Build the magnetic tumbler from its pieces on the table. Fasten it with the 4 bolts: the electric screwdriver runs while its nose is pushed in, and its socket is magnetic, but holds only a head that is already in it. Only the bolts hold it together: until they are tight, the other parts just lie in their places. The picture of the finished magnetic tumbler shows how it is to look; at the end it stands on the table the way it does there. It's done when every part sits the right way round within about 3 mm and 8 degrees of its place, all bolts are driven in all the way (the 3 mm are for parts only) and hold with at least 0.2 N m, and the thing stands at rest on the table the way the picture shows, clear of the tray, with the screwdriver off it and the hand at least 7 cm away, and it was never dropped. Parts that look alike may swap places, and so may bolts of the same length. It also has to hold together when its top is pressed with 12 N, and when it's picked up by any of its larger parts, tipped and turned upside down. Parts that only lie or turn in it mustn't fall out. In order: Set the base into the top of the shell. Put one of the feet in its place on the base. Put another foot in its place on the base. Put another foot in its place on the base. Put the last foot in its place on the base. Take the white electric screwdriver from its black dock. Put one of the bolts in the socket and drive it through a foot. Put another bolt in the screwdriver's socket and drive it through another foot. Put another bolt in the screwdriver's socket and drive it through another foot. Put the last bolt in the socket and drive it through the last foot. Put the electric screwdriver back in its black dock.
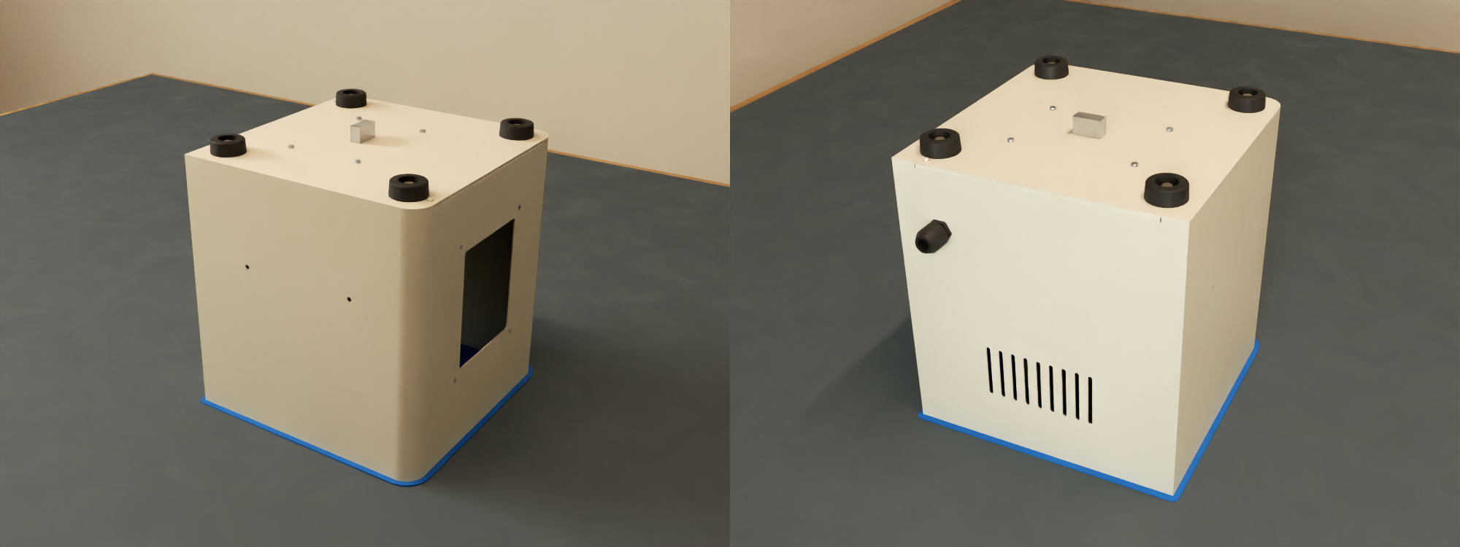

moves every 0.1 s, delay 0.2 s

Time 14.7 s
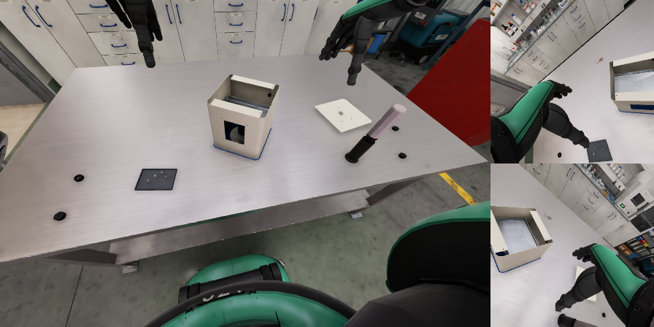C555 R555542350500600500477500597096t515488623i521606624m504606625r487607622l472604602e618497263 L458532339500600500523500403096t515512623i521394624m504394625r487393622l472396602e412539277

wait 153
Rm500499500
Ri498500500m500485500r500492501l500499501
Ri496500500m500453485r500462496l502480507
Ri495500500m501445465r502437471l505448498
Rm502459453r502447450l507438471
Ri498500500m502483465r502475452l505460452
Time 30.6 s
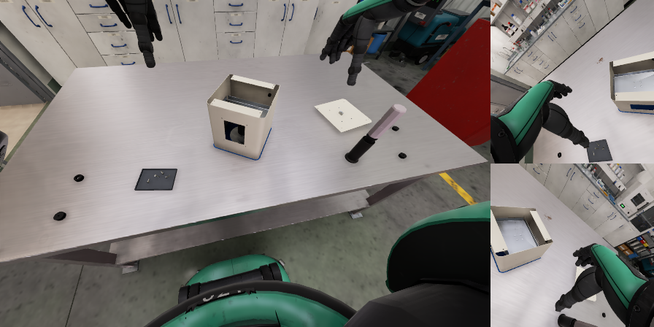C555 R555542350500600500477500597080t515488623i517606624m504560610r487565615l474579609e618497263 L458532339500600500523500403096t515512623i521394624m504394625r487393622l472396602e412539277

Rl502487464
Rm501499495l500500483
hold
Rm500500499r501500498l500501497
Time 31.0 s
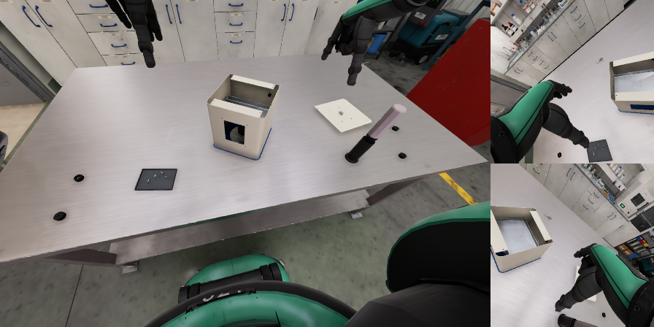C555 R555542350500600500477500597072t515488623i515605624m506544575r490540568l478538562e618497263 L458532339500600500523500403096t515512623i521394624m504394625r487393622l472396602e412539277

hold
Rr500500499 Li499500500m500507500r500502500
Li497500500m500533494r500520501l501508504
Rl501500500 Li495500500m501555473r501551487l503537506
Li495500500m502550457r502562457l507561486
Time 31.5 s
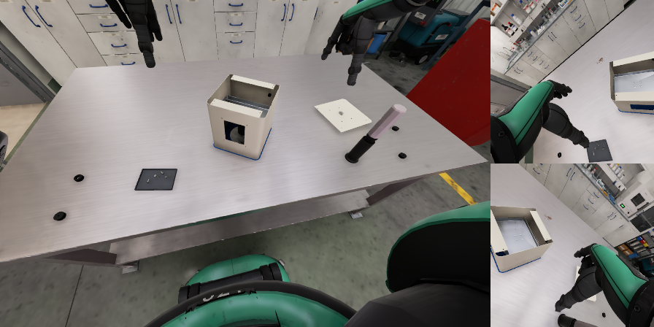C555 R555542350500600500477500597072t515488623i515605624m506544574r490540566l478539560e618497263 L458532339500600500523500403091t515512623i519394624m504417623r487407623l472401605e412539277

Lm502527461r502541448l506553460
Lr502515463l505526456
Lm501503492r501501487l501503474
Lm500501495l500500492
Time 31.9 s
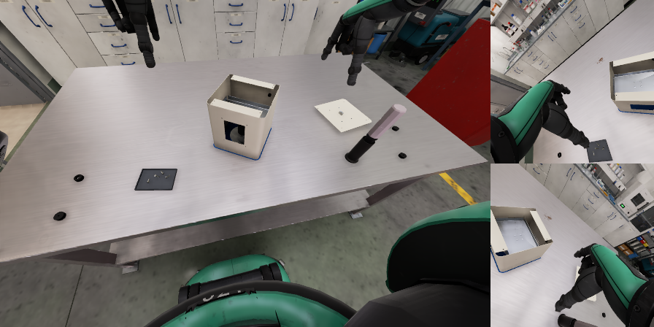C555 R555542350500600500477500597072t515488623i515605624m506544574r490540566l479539560e618497263 L458532339500600500523500403072t515512623i515395624m506456580r490460572l479462571e412539277

Lm500500496r500500498l500500498
Lr500500498l500500498
Lr500500498l500500498 B500498500
Lr500500498l500500498 B500493500
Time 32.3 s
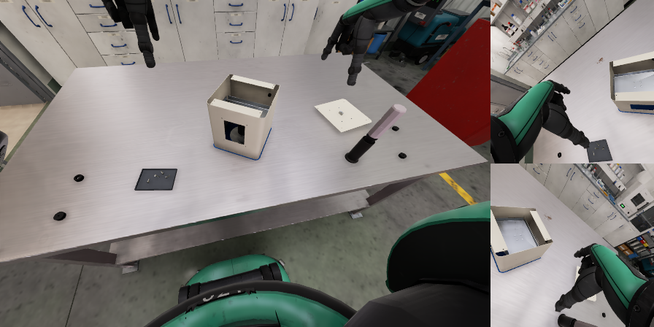C555 R555542350500600500477500597072t515488623i515605624m506544574r490540566l479539560e618497263 L458532339500600500523500403072t515512623i515395624m506456574r490460568l479461562e412539277

R501500500 Ll500500498 B500486500
B500479500
Lr500499499 B500472500
B499466500
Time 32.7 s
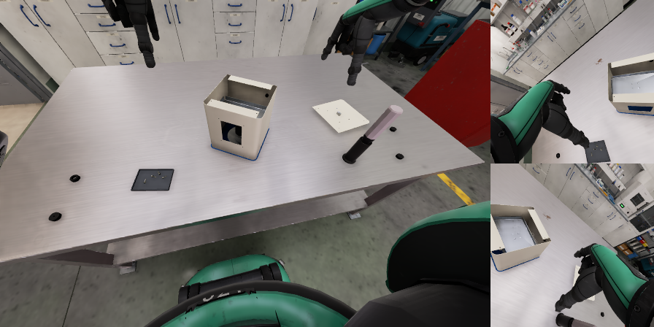C555 R555542350501600500477500597072t515488623i515605624m506544574r490540566l479539560e617497263 L458532340500600500523500403072t515512623i515395624m506456574r490460567l479461560e411539277

B499460500
B500455500
B500450500
B499446500
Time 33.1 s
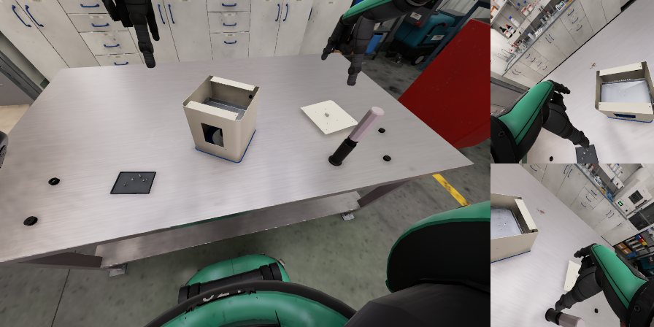C555 R555542350500600500477500597072t515488623i515605624m506544574r490540566l479539560e616497263 L458532340500600500523500403072t515512623i515395624m506456574r490460566l479461560e410539276

B499443501
B500441500
B500440500
B499440500
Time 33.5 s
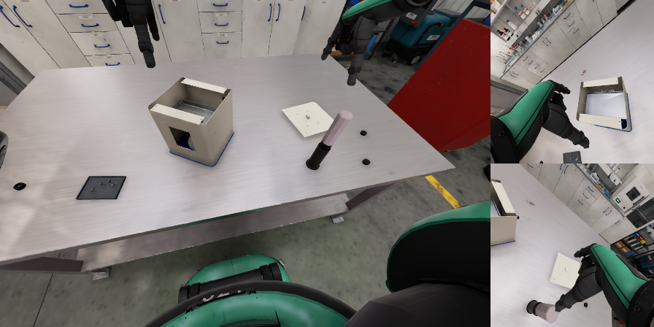C555 R555542350500600500477500597072t515488623i515605624m506544574r490540566l479539560e615497263 L458532340500600500523500403072t515512623i515395624m506456574r490460566l479461560e409539276

B499440500
B500442500
L500499499 B500444500
B499447500
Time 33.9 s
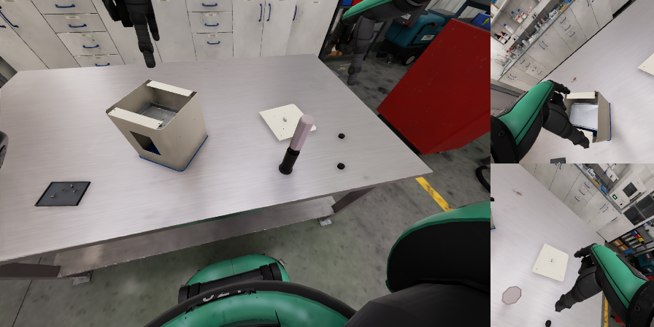C555 R555542350500600500477500597072t515488623i515605624m506544574r490540566l479539560e615497263 L458532340500600500523500403072t515512623i515395624m506456574r490460566l479461560e409539276

B499450501
B500455500
B500461500
B500467500
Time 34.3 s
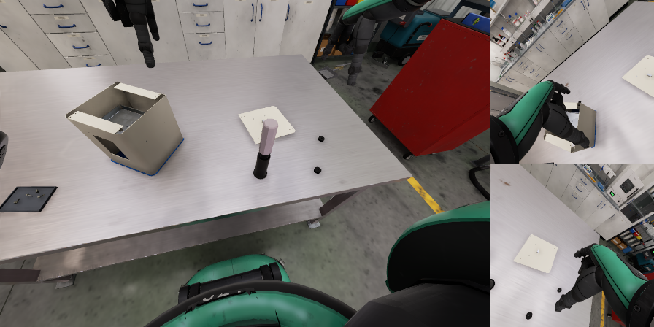C555 R555542350500600500477500597072t515488623i515605624m506544574r490540566l479539560e618497263 L458532339500600500523500403072t515512623i515395624m506456574r490460566l479461560e412539277

B500473500
B500479500
B499487500
B500494500
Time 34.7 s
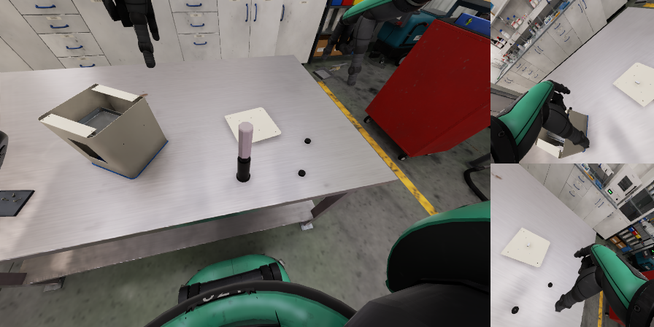C555 R555542350500600500477500597072t515488623i515605624m506544574r490540566l479539560e617497263 L458532339500600500523500403072t515512623i515395624m506456574r490460566l479461560e411539277

hold
hold
hold
hold
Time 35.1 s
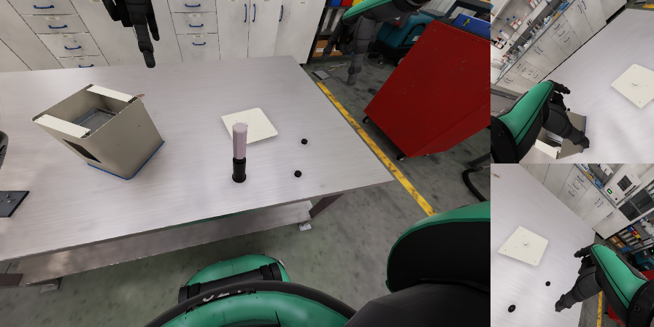C555 R555542350500600500477500597072t515488623i515605624m506544574r490540566l479539560e619497263 L458532339500600500523500403072t515512623i515395624m506456574r490460566l479461560e412539277

hold
hold
hold
hold
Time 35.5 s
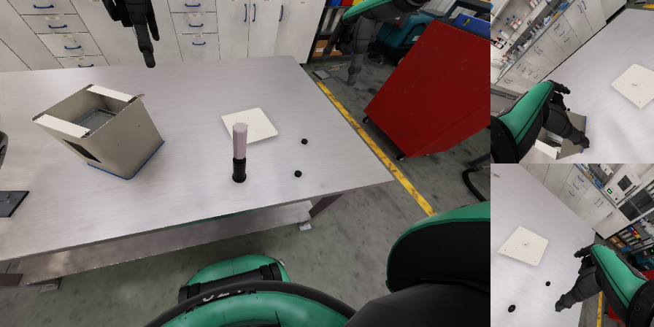C555 R555542350500600500477500597072t515488623i515605624m506544574r490540566l479539560e618497263 L458532339500600500523500403072t515512623i515395624m506456574r490460566l479461560e412539277

hold
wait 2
R500502500 L500502500
R500509501e501512503 L500509501e498508502
R499518501499500500500e502525506 L499518502499500500500e495515504
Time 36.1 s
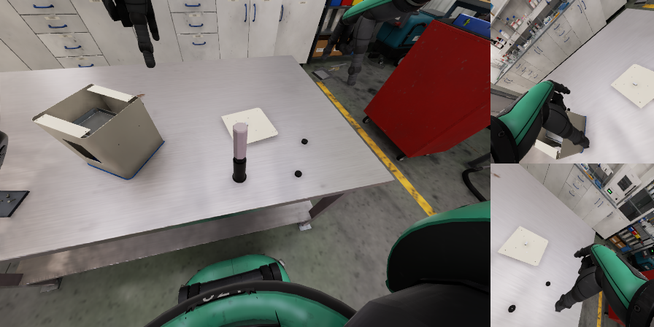C555 R555542350500600500477500597072t515488623i515605624m506544574r490540566l479539560e618497263 L458532339500600500523500403072t515512623i515395624m506456574r490460566l479461560e412539277

R499525502e503537507 L499526502e493522507
R500528502e504544507 L500528502e491524508
R500530501e504549507 L500530501e489525509
R500528499e503550507 L500527499e488523511
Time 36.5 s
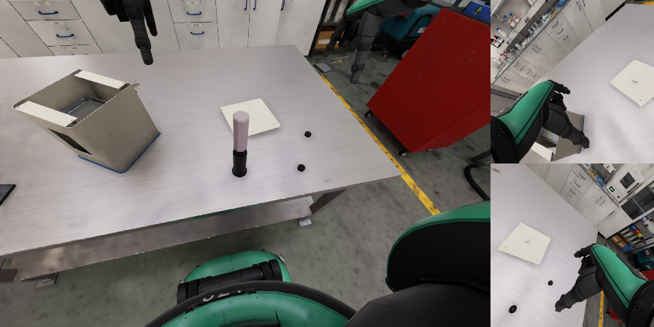C557 R556542346500600499477501597072t515488623i515606624m506544574r490540566l479539560e621501261 L459533336500600499523499403072t515512623i515395624m506456574r490460566l479461560e410538274

R500524499e502547507 L500524498e488521511
R500519498e500540505 L500518498e489515511
R500511498e499529502 L500510498e491508510
R500502498501500500500 L500501498501500500500
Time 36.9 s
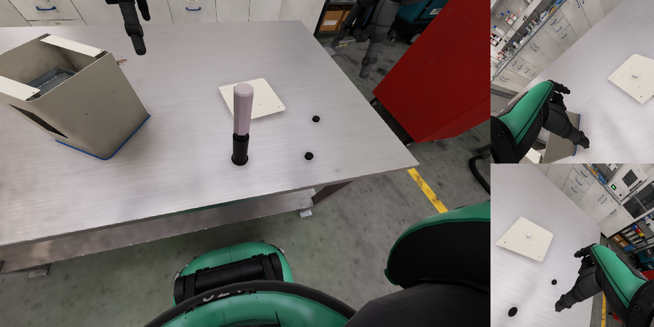C561 R558540340500600499478501597072t515488623i515606624m506544574r490540566l479539560e624507259 L461530330500600499523499403072t515512623i515395624m506456574r490460566l479461560e408533271

R501497498 L500497498
hold
hold
hold
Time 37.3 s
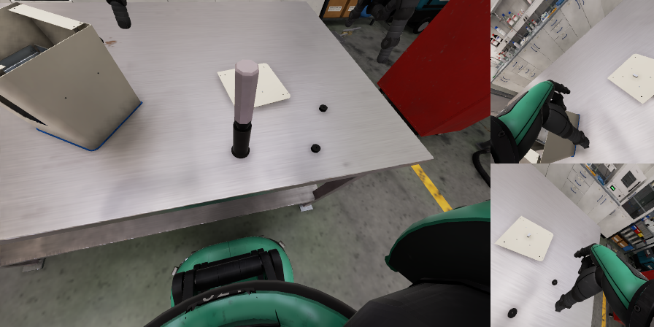C562 R558535337500600501478499597072t515488623i515606624m506544574r490540566l479539560e625507257 L461526327500600500523500403072t515512623i515395624m506456574r490460566l479461560e407529271

hold
hold
hold
R503500501
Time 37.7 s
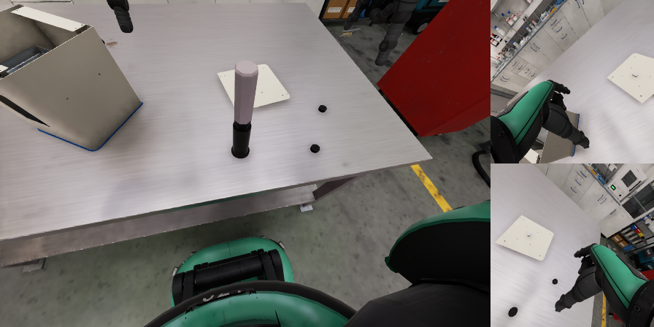C562 R559536337500600500478500597072t515488623i515606624m506544574r490540566l479539560e625507256 L461526327500600500523500403072t515512623i515395624m506456574r490460566l479461560e407529271

R508501503499499501500
R513503505498498503500e504516500
R517505507498496504500
R518508509498494504500e504530503
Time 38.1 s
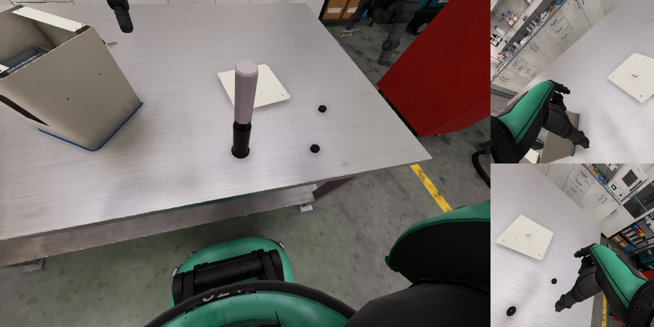C562 R562537339498600499476501597072t515488623i515606624m506544574r490540566l479539560e626511257 L461526328500600500523500403072t515512623i515395624m506456574r490460566l479461560e407529271

R514513510498491505500
R508516512498487505500e497539513
R498520513498483505500 Le500502502
R486520516498479505500
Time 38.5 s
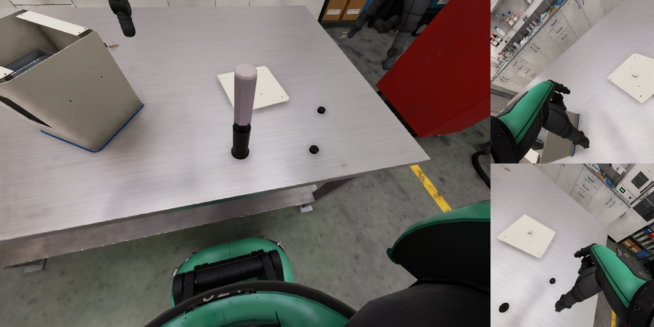C562 R567541343491599495464501593072t515488623i515606624m506544574r490540566l479539560e626525260 L461525327500600500523500403072t515512623i515395624m506456574r490460566l479461560e407529271

R474516515500476504500
R462520512501473502500e473533539
R454512513503471501500e470520539 L500500500
R449507512505470499500e467512539
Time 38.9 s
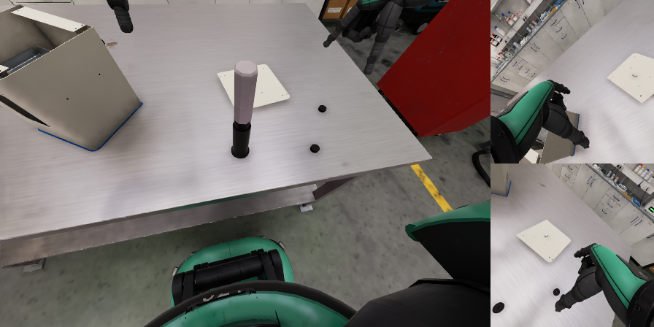C562 R557550349488599490433500574072t515488623i515606624m506544574r490540566l479539560e618542274 L461526327500600500523500403072t515512623i515395624m506456574r490460566l479461560e407529271

R447503508506471498500e466505537
R450499504506473497500
R456496501507476497500e470496527
R463495500506480497500
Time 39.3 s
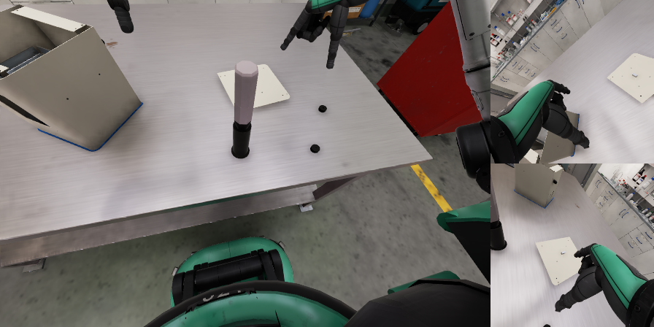C562 R532551353496600494406498534072t515488623i515606624m506544574r490540566l479539560e602545290 L461526327500600500523500403072t515512623i515395624m506456574r490460566l479461560e407529271

R473495499505485497500e482492515
R483497499503491498500
R493498500502496500500
hold
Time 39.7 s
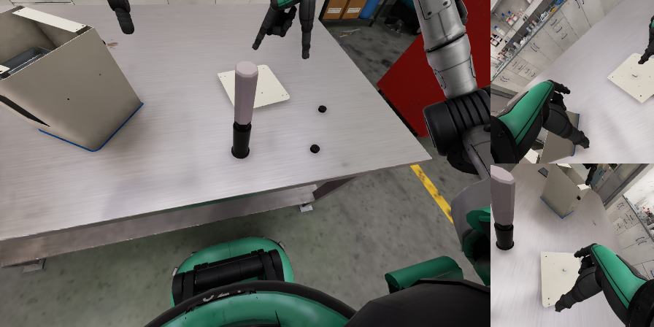C562 R523550353501600499401501516072t515488623i515606624m506544574r490540566l479539560e594542297 L461526328500600500523500403072t515512623i515395624m506456574r490460566l479461560e407529271

hold
hold
hold
hold
hold
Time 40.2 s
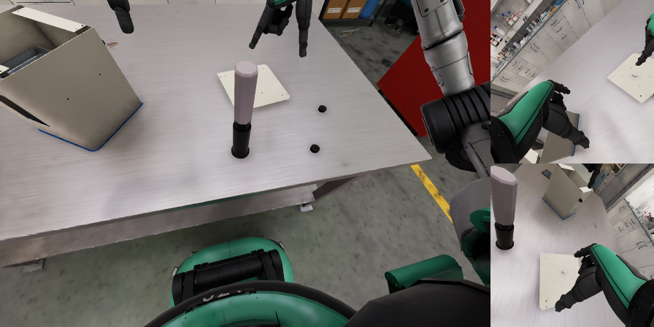C562 R522550353500600500401500515072t515488623i515606624m506544574r490540566l479539560e594542297 L461526328500600500523500403072t515512623i515395624m506456574r490460566l479461560e407529271

Rt500502501i500498501
R499497500500499500500t500507501i500493501
R497494501500497500500t500512501i500488501
R490496507500493499500t500514501i500489500
R483502513500489499500i500493499
R479515517500485500500i500492500
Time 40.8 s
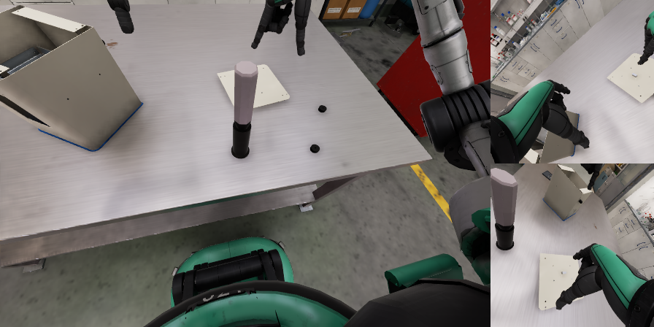C562 R520548354500600500400500510054t515499626i515592626m506544574r490540566l479539560e590541299 L461526328500600500523500403072t515512623i515395624m506456574r490460566l479461560e407529271

R478528517500481500500t500503498i500488500
R481537515500479500500t500508499i500488500
R486540511501479500500t500511500i500489500
R492537506501482500500t500511500i500495500
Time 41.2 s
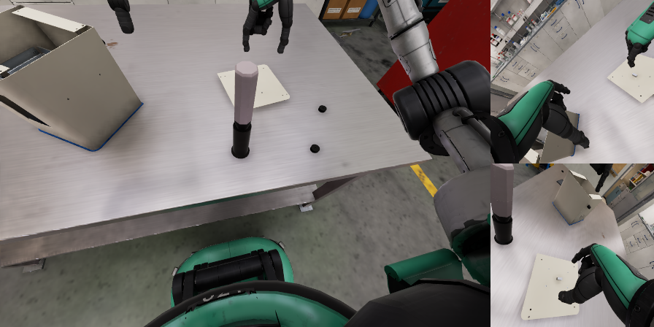C562 R512559361500600499401500483040t515507624i515580625m506544574r490540566l479539560e576542305 L461526328500600500523500403072t515512623i515395624m506456574r490460566l479461560e407529271

R496530502501486500500t500501500i500499500
R498520501500491500500t500509499i500489498m500500499r500500499l500500499
R499511501500495500500t502523495i503474493m500500497r500500497l500500497
R500504501t503539488i505462485m500500497
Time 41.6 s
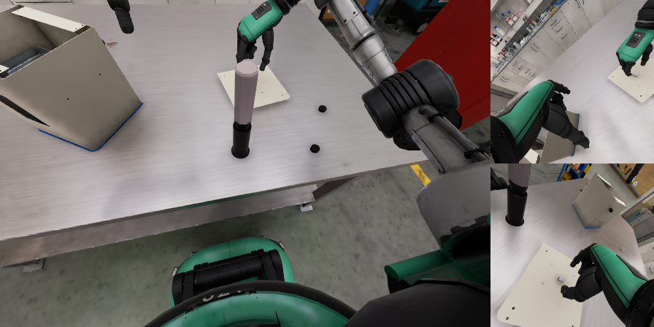C562 R509572363500600500407500463029t515515624i515575626m506544574r490540566l479539560e569544306 L461526328500600500523500403072t515512623i515395624m506456574r490460566l479461560e407529271

R501502500t500497501i499510502m500500501r500500501l500500501
Rl500500502
R500500500t499482504
Rm500500501
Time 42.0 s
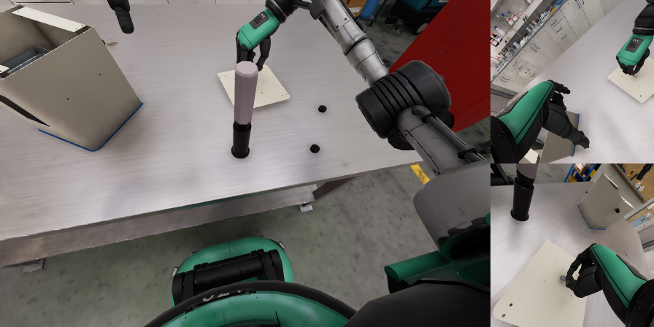C562 R509574363500600500408500461012t516528623i516566624m506544573r490540565l478539559e568544306 L461526328500600500523500403072t515512623i515395624m506456574r490460566l479461560e407529271

hold
hold
hold
hold
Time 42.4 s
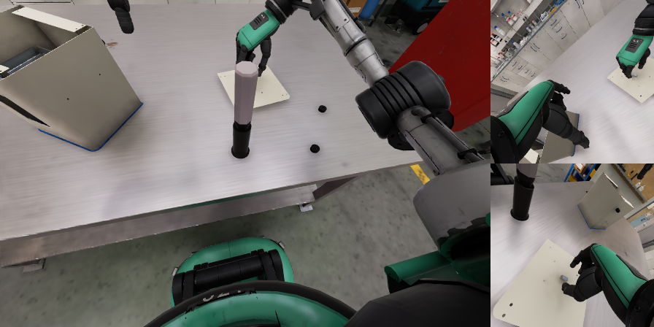C562 R509574363500600500408500461024t515520624i515573625m506543574r490540566l478539559e568544306 L461526328500600500523500403072t515512623i515395624m506456574r490460566l479461560e407529271

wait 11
R500501499
R500504499
R500508500
R499512501500499500500
R499512501
R499508500
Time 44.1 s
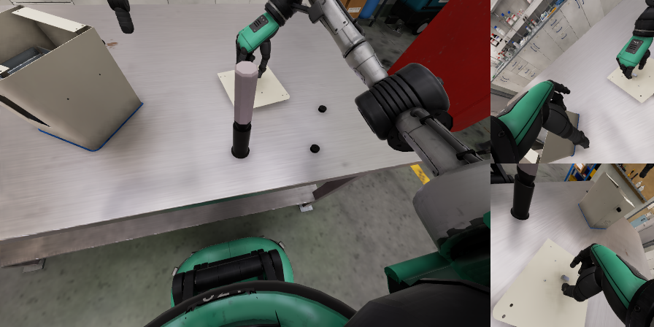C562 R509577363500600500408500460024t515520624i515573625m506543574r490540566l478539559e568545306 L461526328500600500523500403072t515512623i515395624m506456574r490460566l479461560e407529271

R500504499
hold
hold
hold
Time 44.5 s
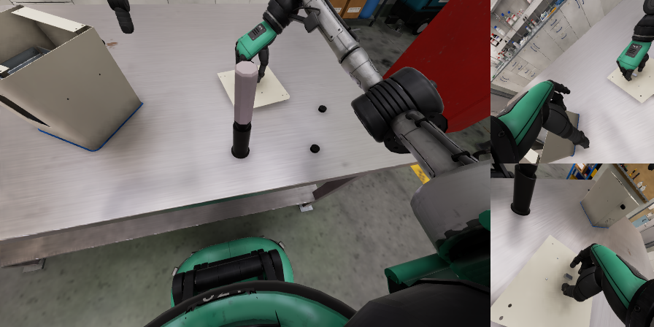C562 R509580363500600500408500460024t515520624i515573625m506543574r490540566l478539559e568546305 L461526328500600500523500403072t515512623i515395624m506456574r490460566l479461560e407529271

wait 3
R500501500
R500502501
R500503501
R500503500
R500504499
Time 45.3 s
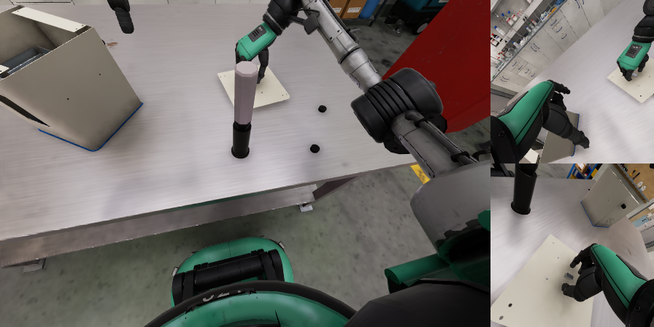C562 R509581364500600500408500460024t515520624i515573625m506543574r490540566l478539559e568546305 L461526328500600500523500403072t515512623i515395624m506456574r490460566l479461560e407529271

R500504500
R500499500
hold
hold
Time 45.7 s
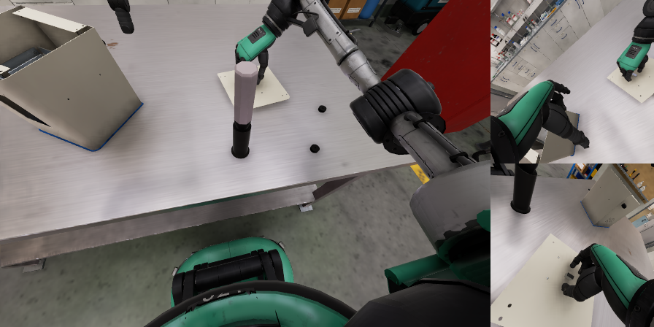C562 R509581364500600500408500460023t515520624i515573625m506543574r490540566l478539559e567547305 L461526328500600500523500403072t515512623i515395624m506456574r490460566l479461560e407529271

hold
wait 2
R501500500
R501501500
R500502500
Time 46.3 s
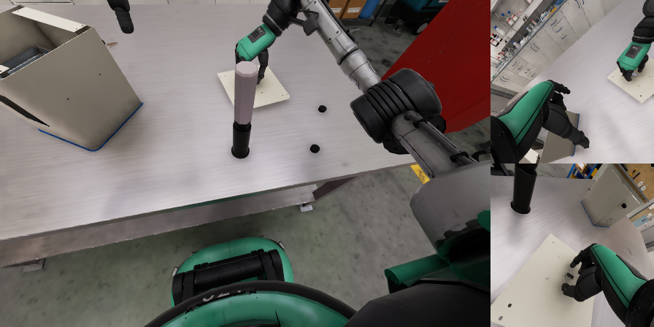C562 R509581364500600500408500460024t515520624i515573625m506543574r490540566l478539559e568547305 L461526328500600500523500403072t515512623i515395624m506456574r490460566l479461560e407529271

hold
hold
hold
Ri499500500
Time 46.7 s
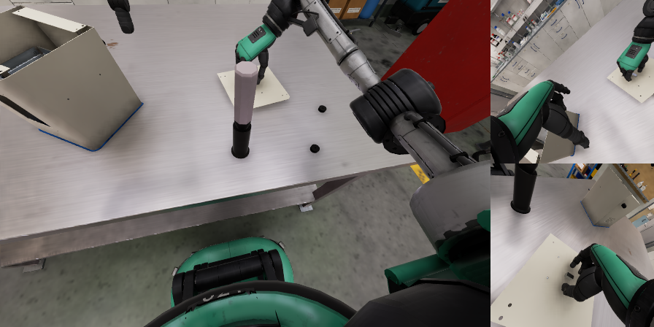C562 R509581364500600500408500460023t515520624i515573625m506543574r490540566l478539559e567547305 L461526328500600500523500403072t515512623i515395624m506456574r490460566l479461560e407529271

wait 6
R500500500
R500498500
hold
R500498501
R500500501
R500502500
hold
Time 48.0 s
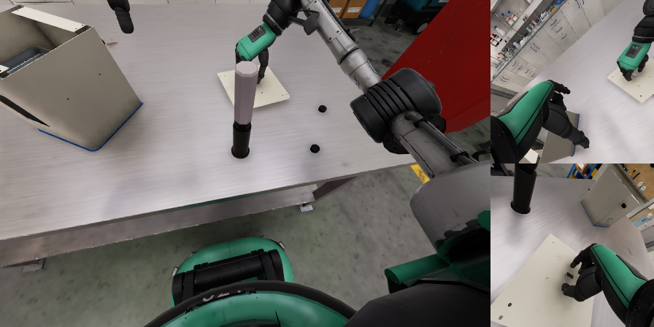C562 R509581364500600500408500460024t515520624i515573625m506543574r490540566l478539559e567546305 L461526328500600500523500403072t515512623i515395624m506456574r490460566l479461560e407529271

hold
Ri501500500
R500501500
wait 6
Rt500502500i500498500
Rt500504500i500496500
Rt500504500
Rt500504500i500496500
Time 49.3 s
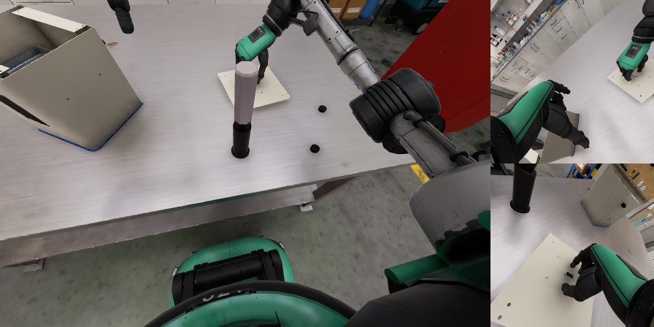C562 R509581364500600500408500460022t515522624i515573625m506543574r490540566l478539559e567547305 L461526328500600500523500403072t515512623i515395624m506456574r490460566l479461560e407529271

Rt500503500i500495500
Rt500503500
Rt499503500i500494500
Rt499503500i500494500
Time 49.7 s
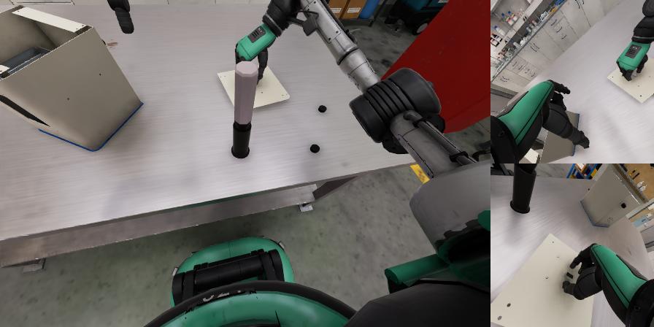C562 R509581364500600500408500460017t516525624i515570626m506543574r490540566l478539559e567547305 L461526328500600500523500403072t515512623i515395624m506456574r490460566l479461560e407529271

Rt499503500i500494500
Rt500503500i501493499
Rt500503500i501492499
Rt500503500
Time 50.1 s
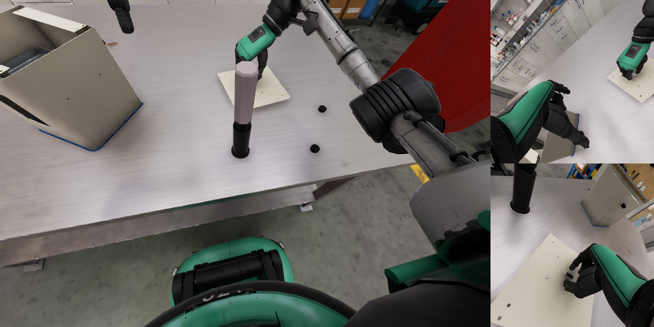C562 R509581364500600500408500460011t515529624i515566626m506543574r490540566l478539559e567547305 L461526328500600500523500403072t515512623i515395624m506456574r490460566l479461560e407529271

Rt500503500i500495500
Rt500503500i500495500
Rt500503500i501495500
Rt500504500i501493499
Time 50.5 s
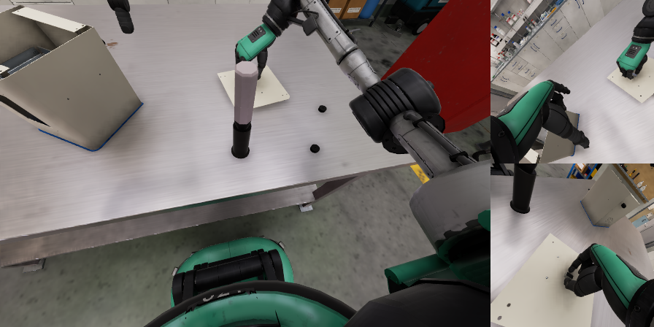C562 R509581364500600500408500460004t515532624i515560626m506543574r490540566l478539559e567547305 L461526328500600500523500403072t515512623i515395624m506456574r490460566l479461560e407529271

Rt500504500i501493499
Rt500499500
Rt501508498i502492497
Rt503524490i505477488m500500497r500500498l501500498
